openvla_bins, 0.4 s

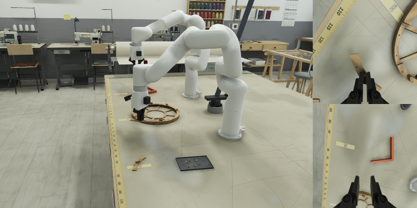R -150 -292 1927, -2 94 35, 89 -14 43, 24. L -86 65 1383, -2 94 35, 58 -28 77, 7. Camera 645, 2 -93 -35

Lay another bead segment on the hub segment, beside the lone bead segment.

128 128 128 128 128 128 69 129 116 184 128 187 151 0
